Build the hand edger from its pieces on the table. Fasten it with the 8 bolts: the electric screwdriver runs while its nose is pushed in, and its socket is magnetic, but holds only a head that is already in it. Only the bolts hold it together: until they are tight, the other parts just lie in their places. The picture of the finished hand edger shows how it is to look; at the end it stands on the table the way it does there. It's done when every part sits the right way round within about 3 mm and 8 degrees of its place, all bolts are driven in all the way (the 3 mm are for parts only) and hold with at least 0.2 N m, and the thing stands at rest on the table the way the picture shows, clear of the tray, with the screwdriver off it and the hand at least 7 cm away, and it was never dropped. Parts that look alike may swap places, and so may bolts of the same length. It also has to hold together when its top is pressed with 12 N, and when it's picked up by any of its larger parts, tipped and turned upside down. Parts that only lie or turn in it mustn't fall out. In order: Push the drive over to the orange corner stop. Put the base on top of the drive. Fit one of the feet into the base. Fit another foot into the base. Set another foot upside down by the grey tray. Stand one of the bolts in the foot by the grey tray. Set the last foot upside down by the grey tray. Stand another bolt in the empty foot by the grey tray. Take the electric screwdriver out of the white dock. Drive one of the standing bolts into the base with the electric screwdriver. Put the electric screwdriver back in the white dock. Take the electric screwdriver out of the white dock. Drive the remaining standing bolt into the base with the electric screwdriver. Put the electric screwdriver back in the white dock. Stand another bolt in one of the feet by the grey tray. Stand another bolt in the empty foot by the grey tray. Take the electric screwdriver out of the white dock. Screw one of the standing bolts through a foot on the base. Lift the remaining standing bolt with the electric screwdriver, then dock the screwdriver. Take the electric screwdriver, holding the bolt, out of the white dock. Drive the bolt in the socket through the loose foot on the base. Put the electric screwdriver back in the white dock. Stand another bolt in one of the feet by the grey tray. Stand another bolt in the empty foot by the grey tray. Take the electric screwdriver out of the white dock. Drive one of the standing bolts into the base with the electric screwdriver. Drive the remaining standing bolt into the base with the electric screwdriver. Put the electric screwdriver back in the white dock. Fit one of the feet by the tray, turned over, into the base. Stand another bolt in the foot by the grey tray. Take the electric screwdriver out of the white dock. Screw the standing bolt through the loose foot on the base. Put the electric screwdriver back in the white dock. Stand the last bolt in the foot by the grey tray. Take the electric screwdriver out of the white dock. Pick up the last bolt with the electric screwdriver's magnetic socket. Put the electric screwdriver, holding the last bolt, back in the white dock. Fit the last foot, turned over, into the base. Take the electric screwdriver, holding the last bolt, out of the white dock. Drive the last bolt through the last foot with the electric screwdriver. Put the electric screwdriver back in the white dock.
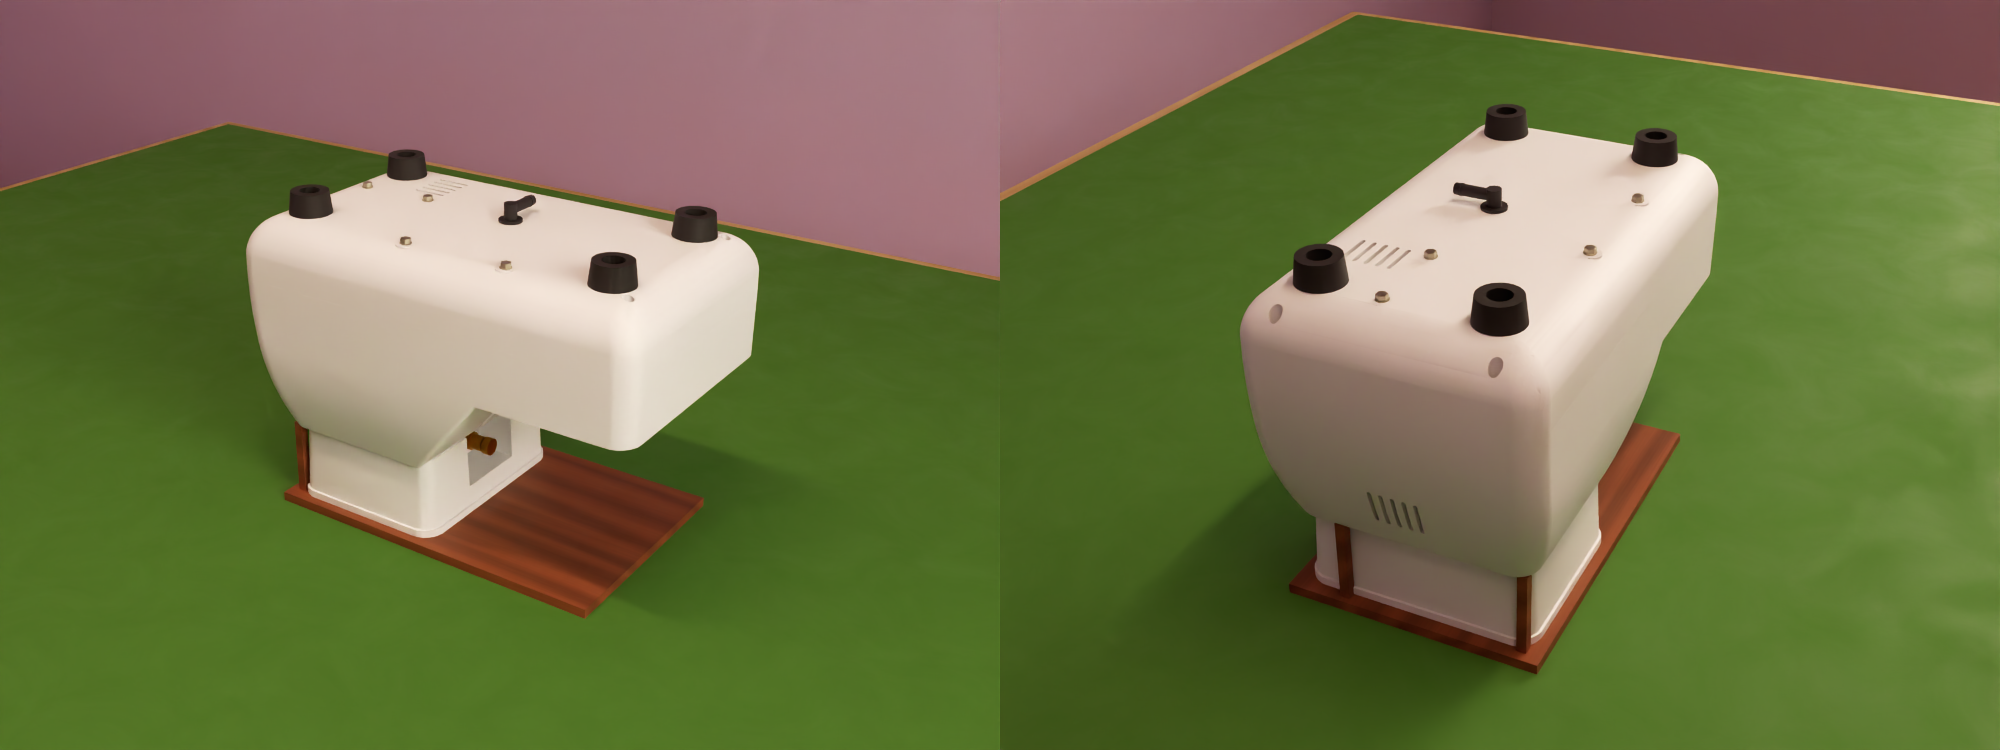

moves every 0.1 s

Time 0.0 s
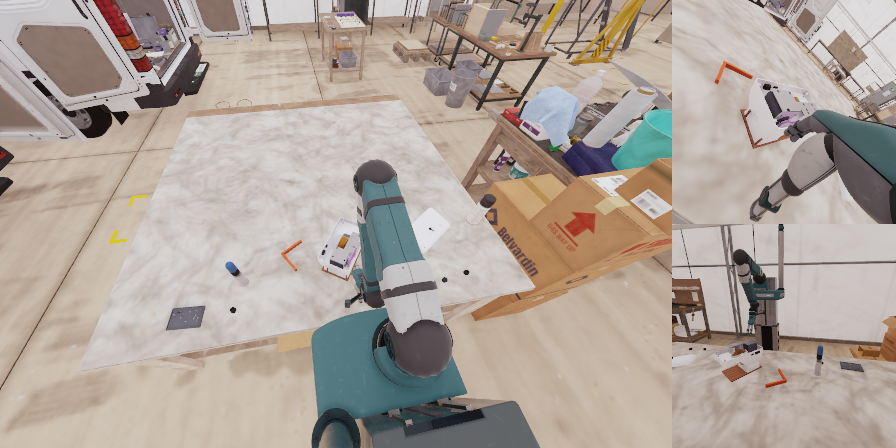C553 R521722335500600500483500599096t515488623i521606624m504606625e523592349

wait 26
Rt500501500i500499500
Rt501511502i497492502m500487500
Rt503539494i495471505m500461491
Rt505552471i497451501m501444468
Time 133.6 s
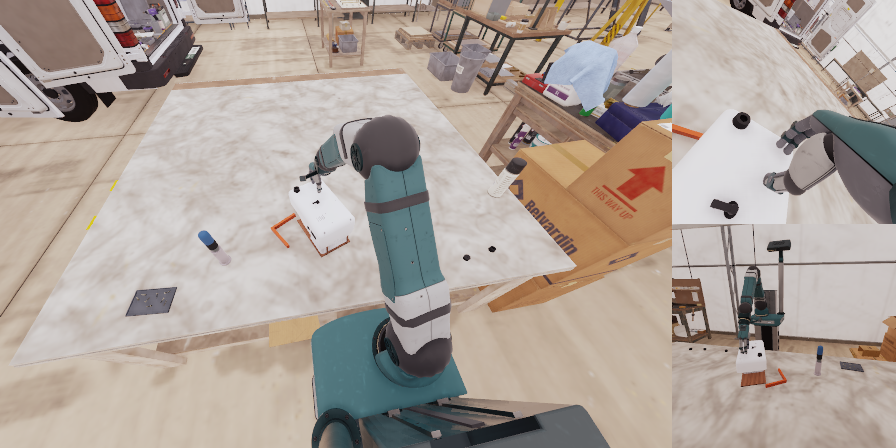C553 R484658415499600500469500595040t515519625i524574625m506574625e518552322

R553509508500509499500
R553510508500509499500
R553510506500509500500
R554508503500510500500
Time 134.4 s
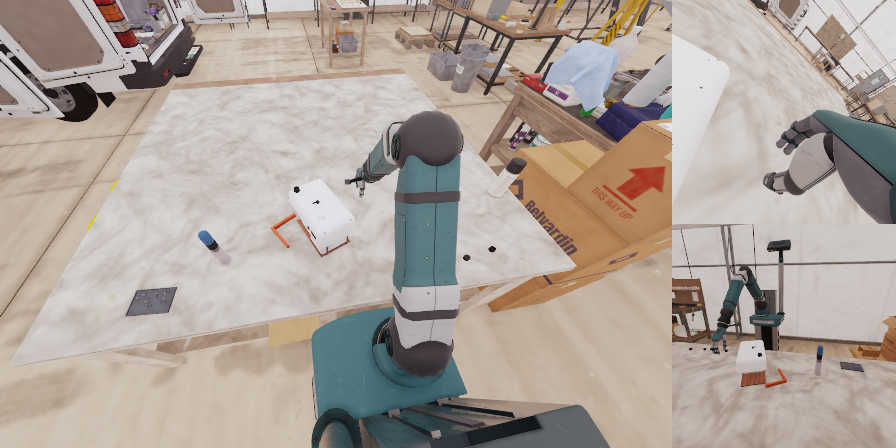C553 R528667416500600500497500600040t515519625i524574625m506574625e534552325

R551510495500510500500
R551510496500510500500
R551509496500510500500
R552509494500510500500
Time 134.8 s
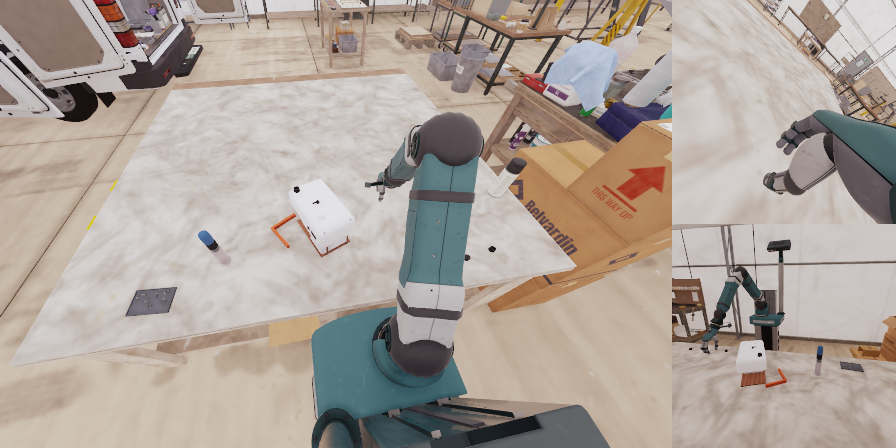C553 R549671414499600500512500599040t515519625i524574625m506574625e542553326

R552509491500509499500
R551509490500509499500
R551508490500510500500
R551508490500510500500
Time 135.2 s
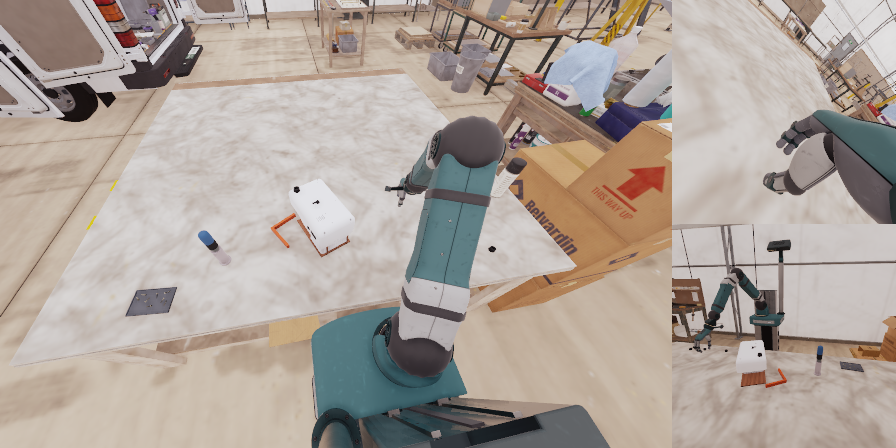C553 R571675410499600500526500596040t515519625i524574625m506574625e551555326

R551509489500510500500
R551510488500510500500
R551510487500510500500
R550510487500509499500
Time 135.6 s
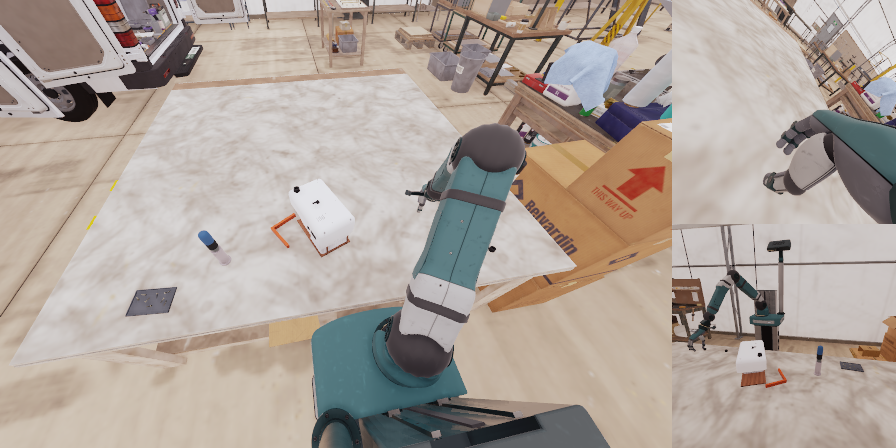C553 R592679405499600500541500591040t515519625i524574625m506574625e561558326

R550509485500509499500
R551509483500510499500
R550511481500510500500
R549512480500509500500
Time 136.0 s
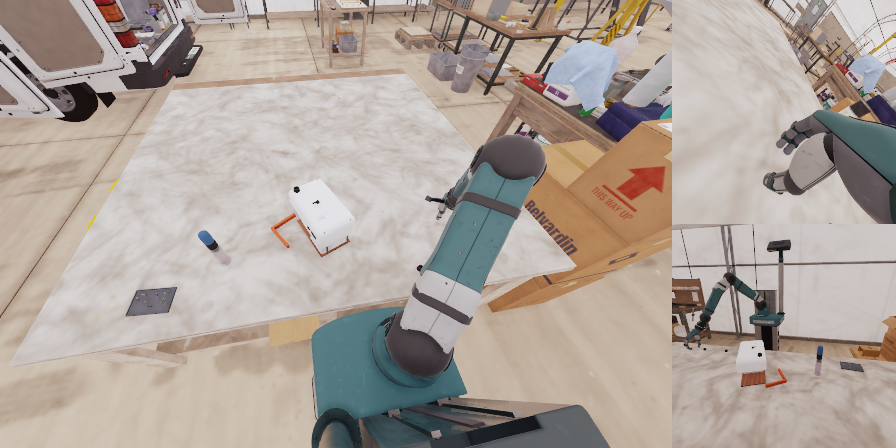C553 R613683398499600500553500585040t515519625i524574625m506574625e571562325

R546513478500509499500
R545514477500509499500
R546515477500509500500
R547515477500509500500
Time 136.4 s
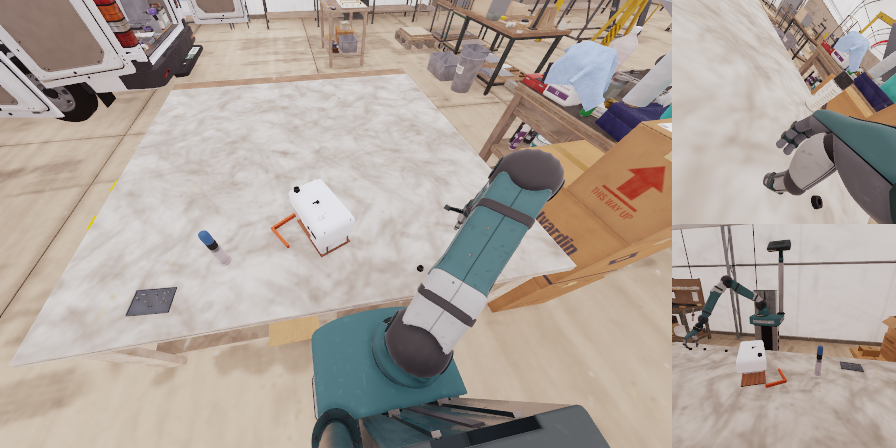C553 R632690389499600500564500577040t515519625i524574625m506574625e581567323

R547516478500509499500
R546516478500509499500
R545514476500509499500
R544512475500508499500
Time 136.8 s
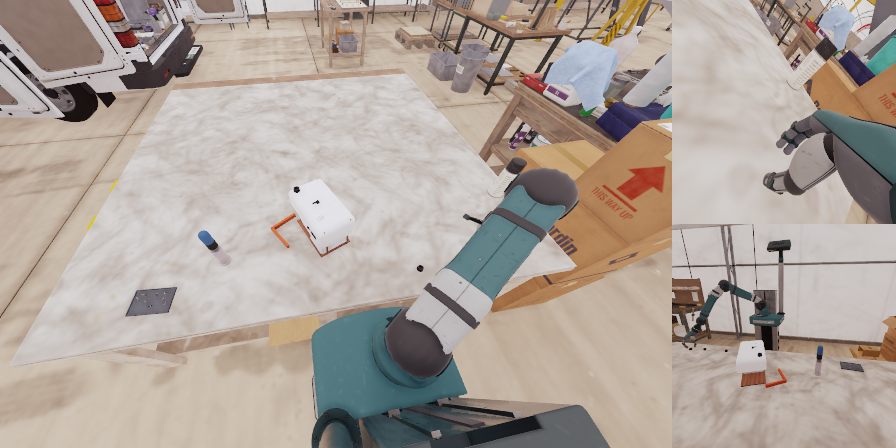C553 R649696381500600500573500569040t515519625i524574625m506574625e591574320

R544512476500508499500
R540512480500507500500
R530509484500505500500
R519505489500503499500
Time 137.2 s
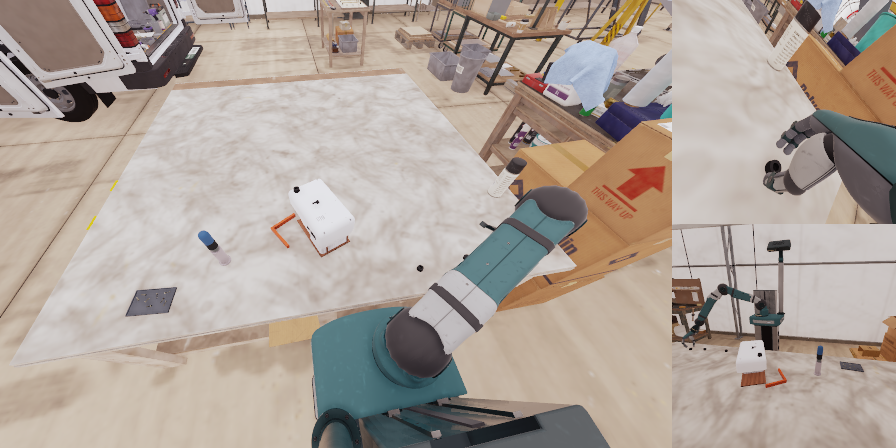C553 R666701372500600500580500560040t515519625i524574625m506574625e599581316

R509502494
R503501497500501500500
hold
hold
hold
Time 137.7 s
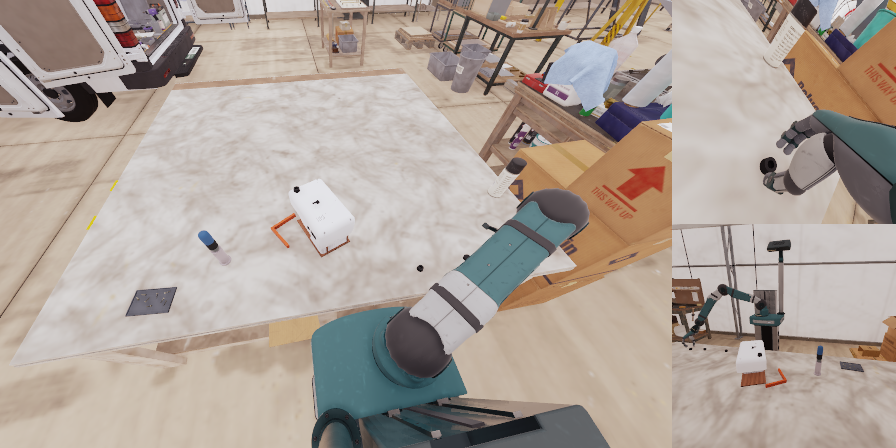C553 R667701371500600500580500560040t515519625i524574625m506574625e600582315

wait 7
R500501500
R501506500
R501511499
R501514499
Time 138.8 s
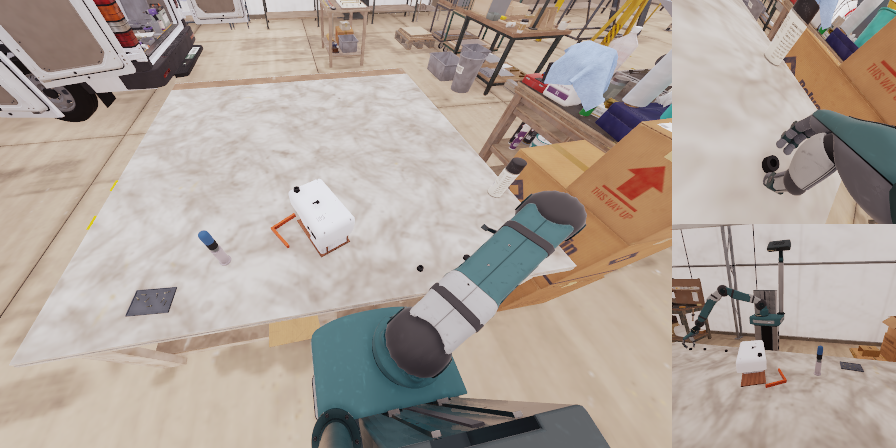C553 R668703371500600500580500560040t515519625i524574625m506574625e601584316

R500514499
R500511500
R500508500
R500504500
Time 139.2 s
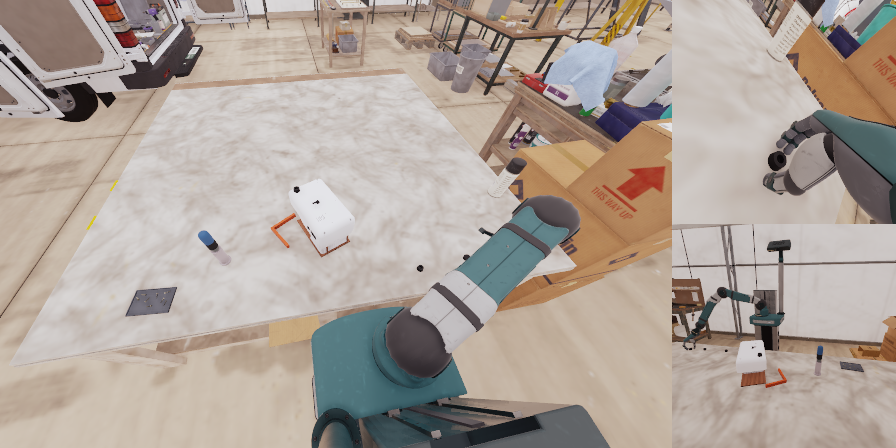C553 R668708371500600500580500560040t515519625i524574625m506574625e602588317

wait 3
Rt500503499i500498500m500498500
Rt500506500i500496500m500495500
Rt500508500i500493500m500493500
Rt500512500i500489500m500488500
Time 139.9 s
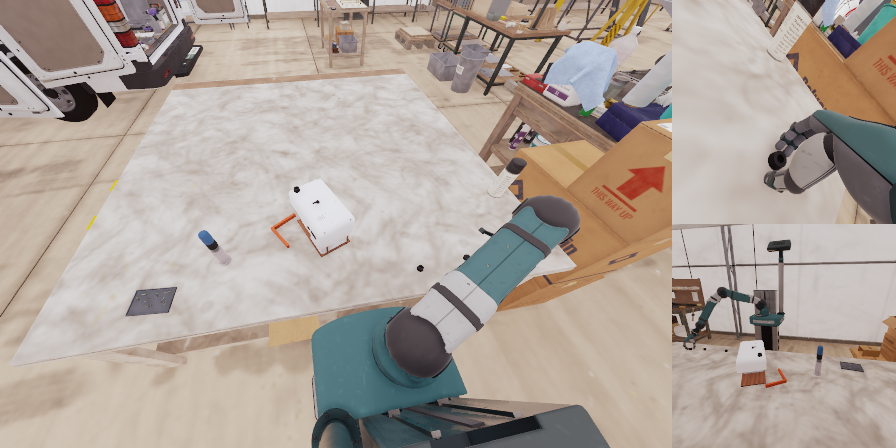C553 R668708371500600500580500560034t515522625i524570625m506570625e602588317

Rt500503499i500499500m500499500
Rt500508498i500498499m500497499
Rt500509498i500497499m500497499
hold
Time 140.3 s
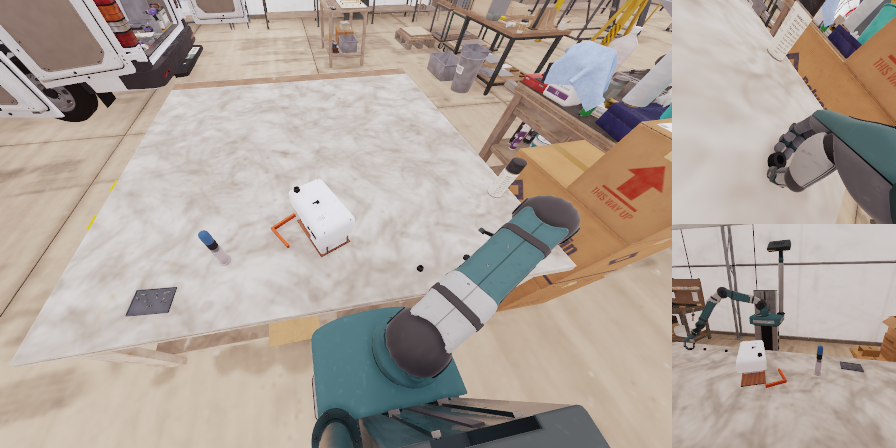C553 R668708370500600500580500560020t515529624i524564625m506564625e602588317

hold
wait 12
R500500500
R501493500
R499484501t501505499
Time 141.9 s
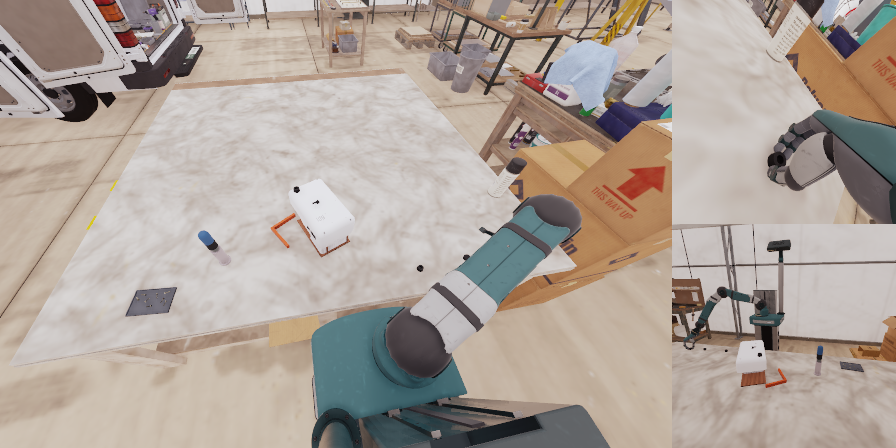C553 R668707370500600500580500560019t515530624i524564625m506564625e601587316

R488480508500498500500
R476481515500495500500
R466484521500493500500m500497499
R459486524500492500500
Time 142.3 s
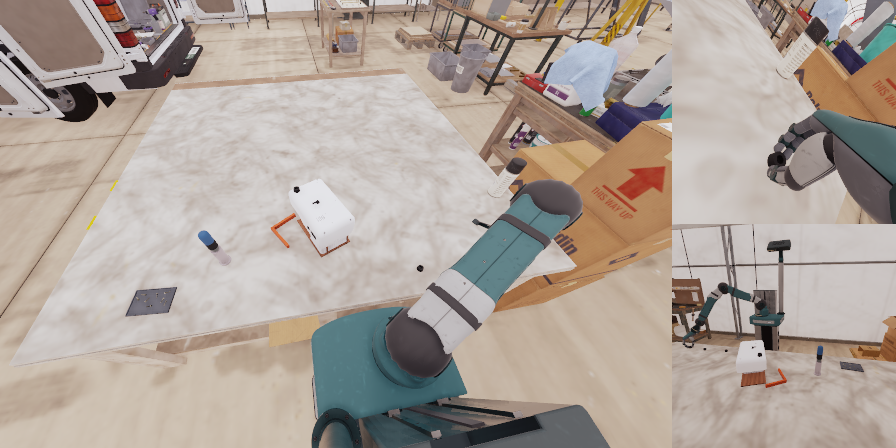C553 R657699377500600500575500566019t516530624i524564625m506563625e596579318

R456487525500491500500
R454487526500491500500
R454487527500491501500t500506499
R453487526500491501500
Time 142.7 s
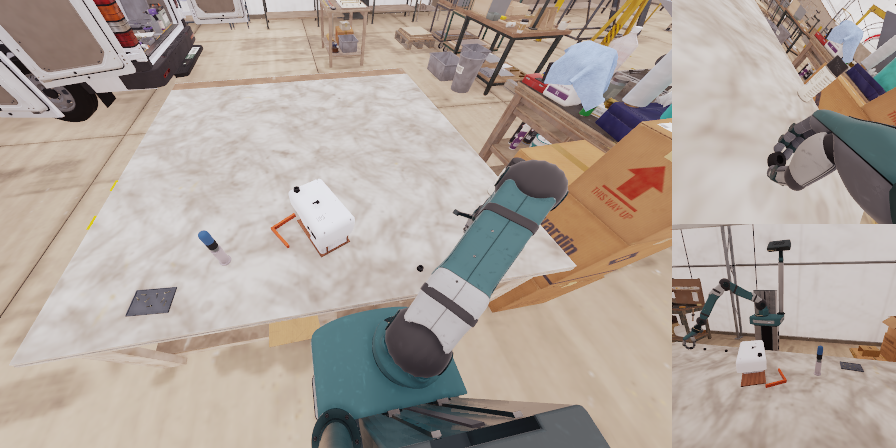C553 R637693388500600500566500575019t516530624i524564625m506563625e586572322

R452487525500491500500
R452486524500491500500
R452487522500491501500
R452487520500491501500
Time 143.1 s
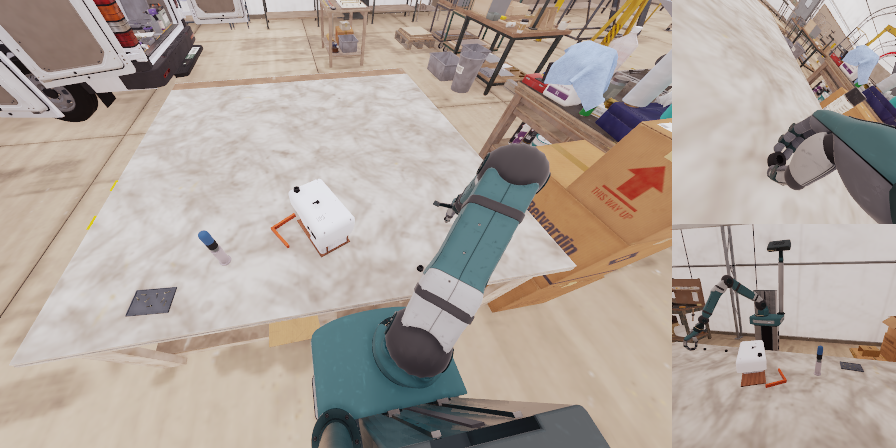C553 R617687398500600500555500584019t516530624i524564625m506563625e576566326

R451486518500490500500
R449485517500490500500
R449486518500490501500
R450487518500491501500
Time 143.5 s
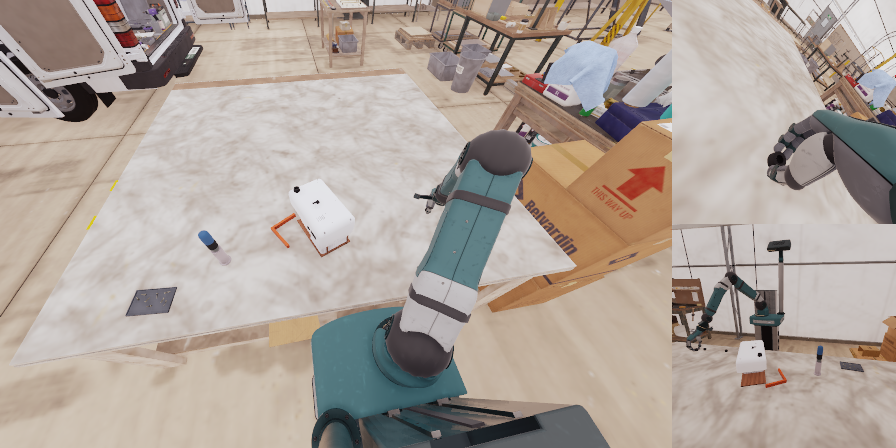C553 R599682404500600500544499590019t516530624i524564625m506563625e566561327

R451487518500491501500
R452487518500490500500
R451488517500490500500
R450487517500490500500
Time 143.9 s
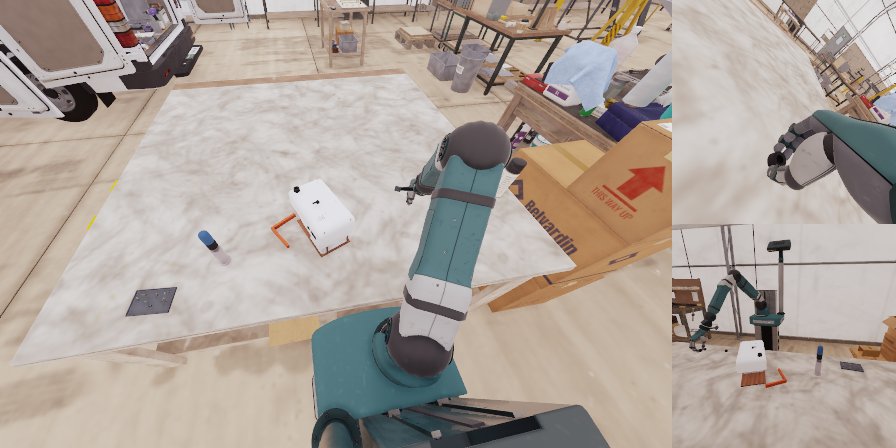C553 R576676413500600500528499596018t516530624i524564625m506563625e556557328

R449487515500490501500
R449487513500491501500
R448486513500491501500
R448486513500490500500
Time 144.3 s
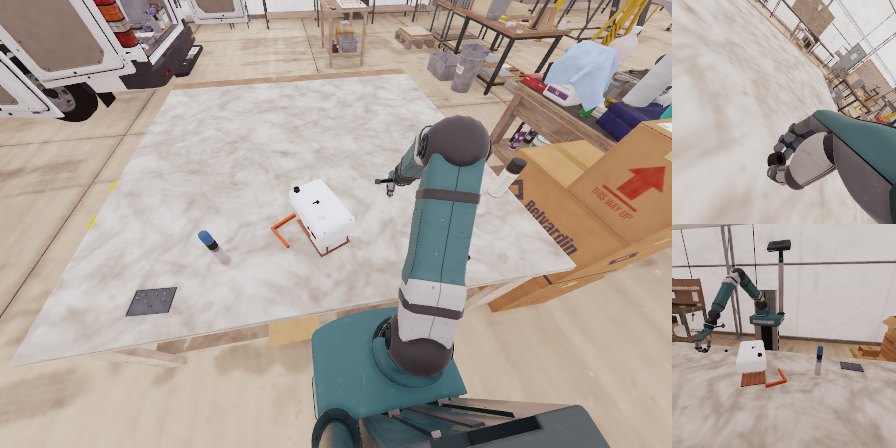C553 R555670418500600500514500599018t516530624i524564625m506563625e547555328

R449488512500490500500
R449489511500491500500
R447488510500491500500
R446486507500491500500
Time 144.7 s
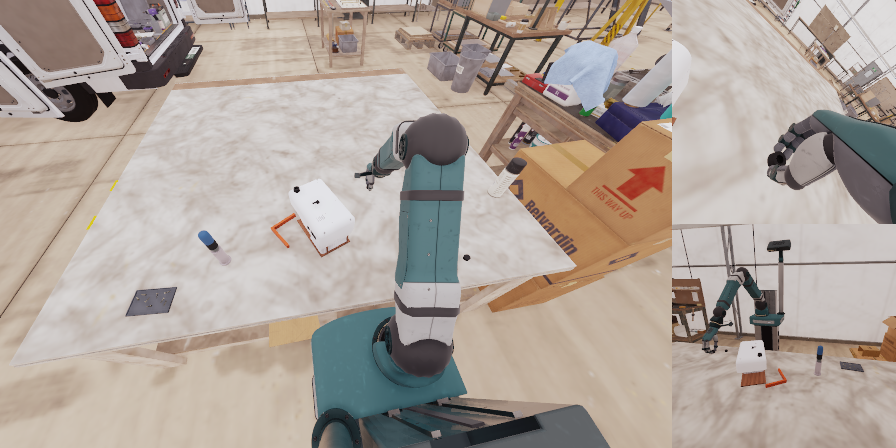C553 R533665423500600500500500600018t516530624i524564625m506563625e538554327

R447485506500491500500
R448485505500491500500
R449486503500491500500
R449488501500491500500
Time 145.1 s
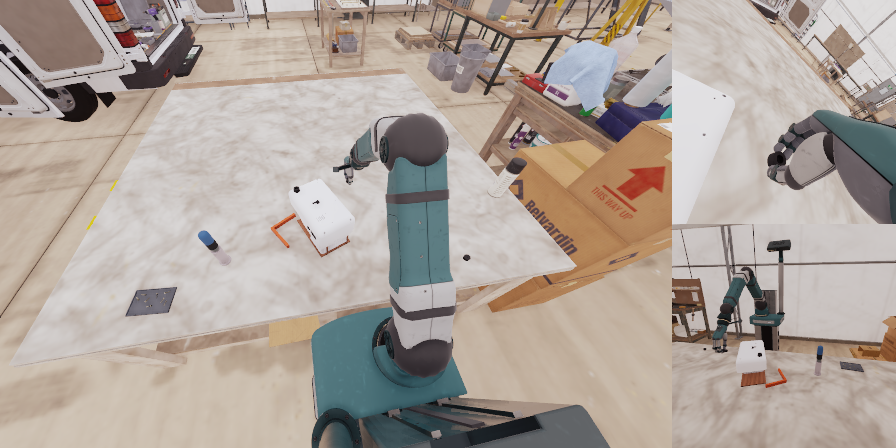C553 R512658425500600500486500599018t516530624i524564625m506563625e530554326

R448489500500491501500
R448489500500492501500
R449489501500492501500
R452489502500492500500
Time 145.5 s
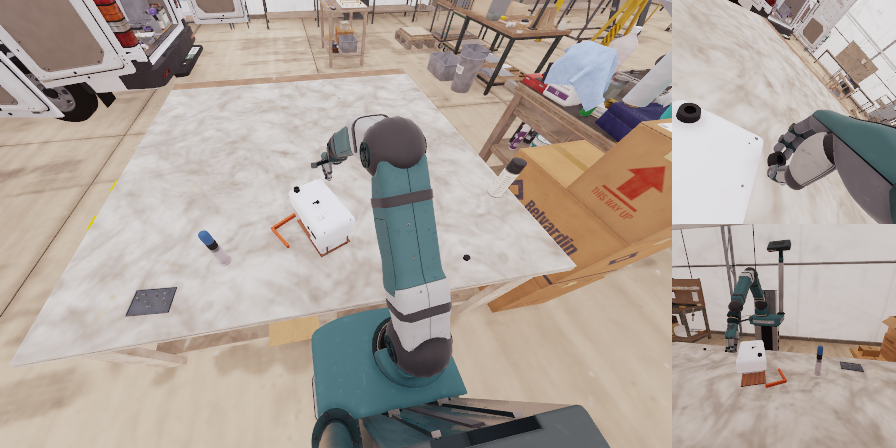C553 R490653426500600500473500596018t516530624i524564625m506563625e522555326

R465495502500494500500
R478502501
R489503501501499501500
Rt499505499
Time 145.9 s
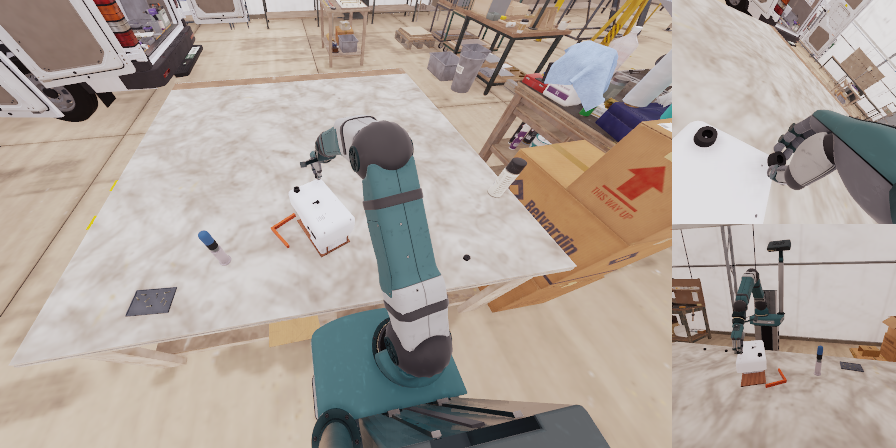C553 R482653426500600500469500595018t516530624i524564625m506563625e518557327

hold
hold
hold
Rt501505499
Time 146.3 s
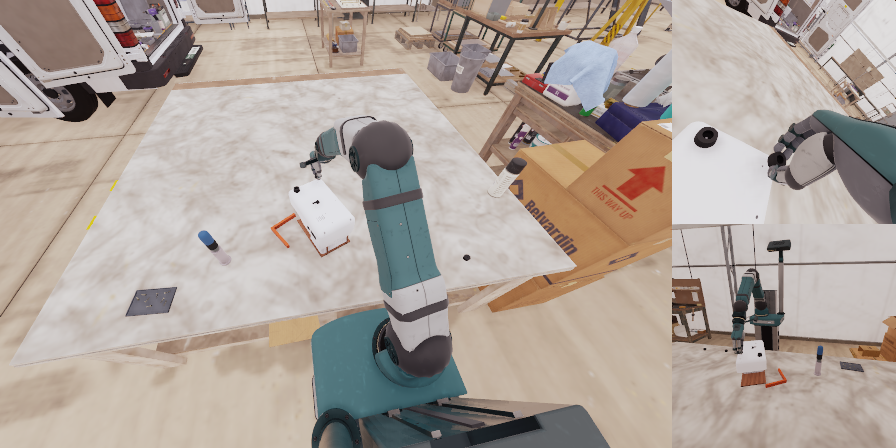C553 R482653426500600501469499595018t515530624i524564625m506563625e518557327

hold
hold
hold
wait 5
R500501499
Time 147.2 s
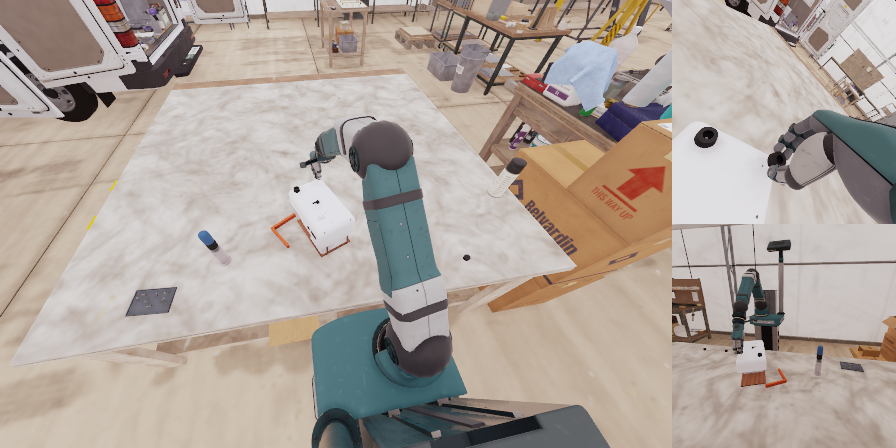C553 R482653426500600501469499595018t515530624i524564625m506563625e518557327

R499507498
R499512498
R499514498
R499513498500499500500
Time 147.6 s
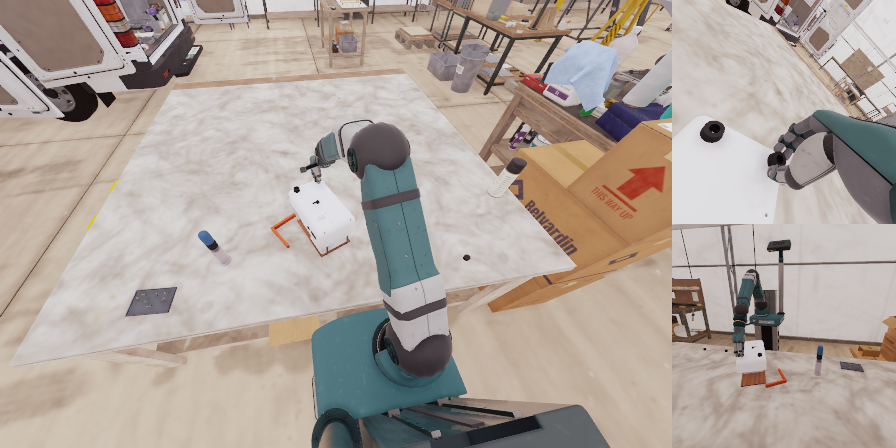C553 R481658425500600500469500595018t515530624i524564625m506563625e517558328

R499509499
R500505500500500500500
R500503501
hold
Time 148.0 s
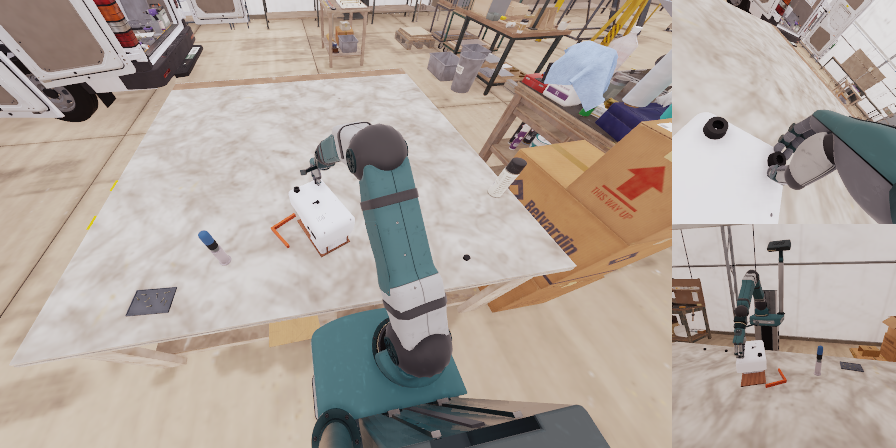C553 R481660426500600500469500595018t515530624i524564625m506563625e517559329

Rt500506498i499497500
hold
hold
Rt500503500i500499500m500499500
Rt500499500i500501499m500501500
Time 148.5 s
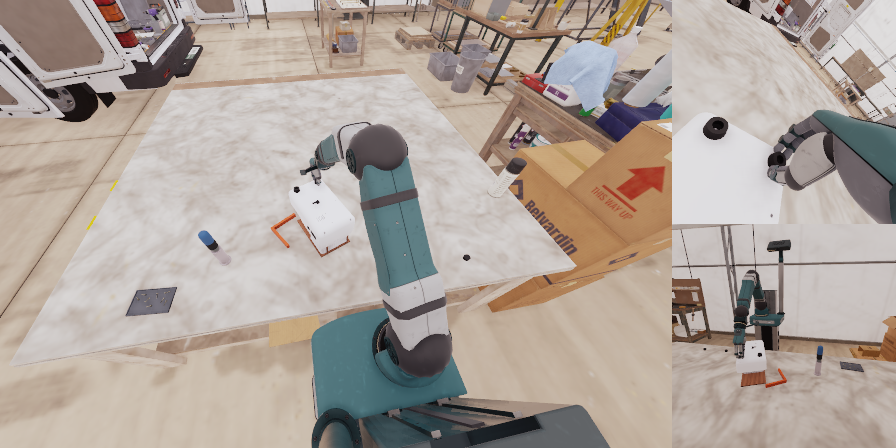C553 R481660426500600500469500595019t515530624i524564625m506563625e517559329

Rt500497500i500503499m500503500
Ri500503500
Ri500501500
Rt500496500i500502500m500503500
Rt500494501i500503500m500504500
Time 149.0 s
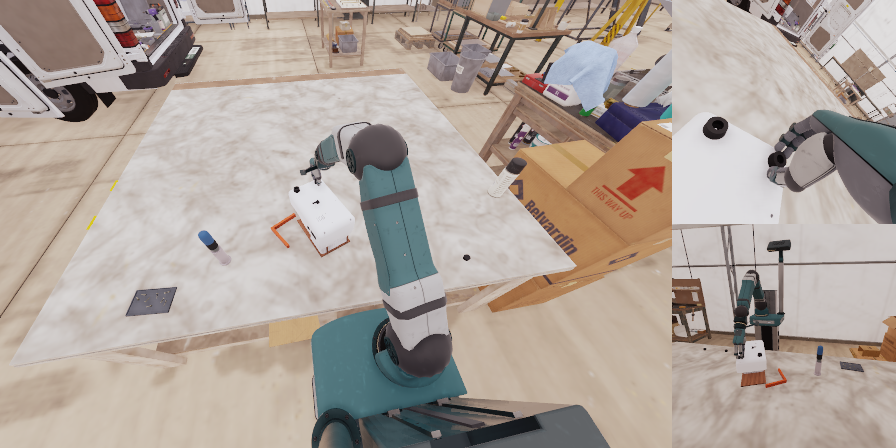C553 R481661425500600500469500595024t515528624i524566625m506567625e517559329

Rt500494501
hold
Rt500498500i500503500m500502500
Rt500496500i500505500m500505500
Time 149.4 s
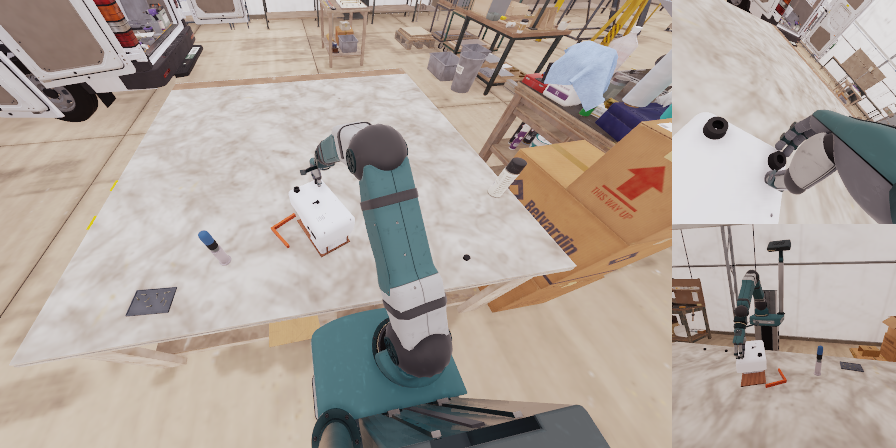C553 R481660425500600500469500595032t515523625i524569625m506570625e517559329

Rm500504500
hold
hold
R500494499
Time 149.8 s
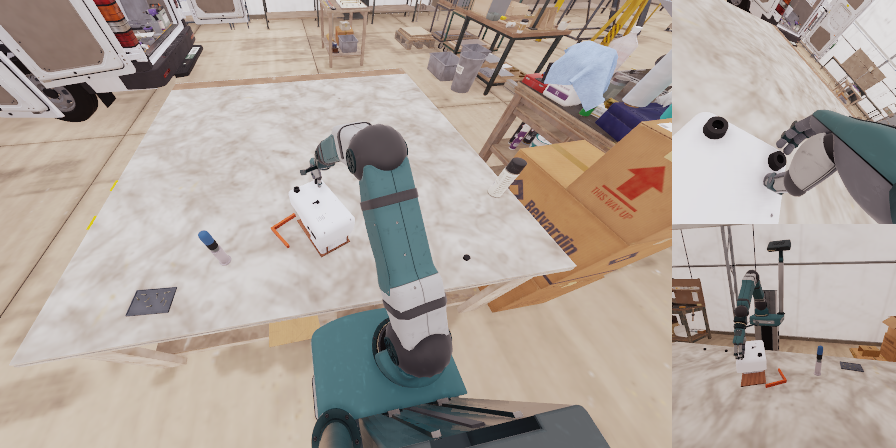C553 R481661425500600500469500595040t515519624i524574625m507574625e517560329

R500486499
R501481498
R501481496
R501488497
